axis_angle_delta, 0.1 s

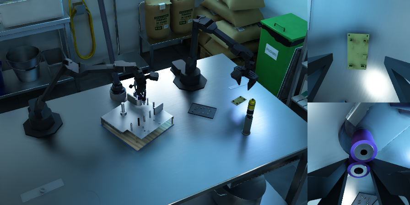R 217 82 118, 10 22 -97, -91 41 0, 23. L 358 654 99, 0 1 -100, 97 22 0, 66. Camera 1635 -504 1308, -71 32 -63, 42 91 -1

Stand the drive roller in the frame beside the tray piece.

right position: 0.0 0.0 -0.4; rotation: 0.45 0.05 -0.89 0.2; gripper: 1.3
left rotation: -0.76 0.53 -0.38 0.1
